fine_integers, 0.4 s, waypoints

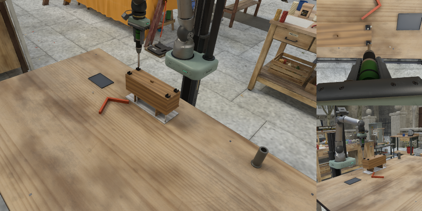R 491 41 1094, 0 0 -100, 11 -99 0, 33. Base. Camera 1249 896 1620, -57 -51 -65, -70 71 6
49128,4147,109434,31366,1672,-17,3289,0,0,0

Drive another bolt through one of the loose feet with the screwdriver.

47699,-91,108434,31371,1662,-8,2290,1,21,0
